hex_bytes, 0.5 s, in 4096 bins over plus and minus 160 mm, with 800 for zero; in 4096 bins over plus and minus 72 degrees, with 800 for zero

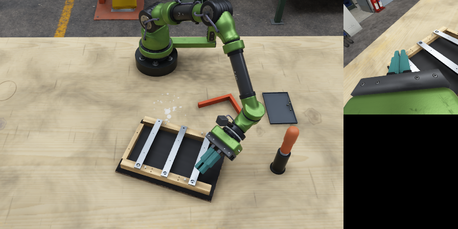R 86 890 548, -68 43 -59, -65 0 76, 5. Camera 983, 0 77 64, 100 0 0

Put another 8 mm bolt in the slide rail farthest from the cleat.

8087F992A800800800FFF
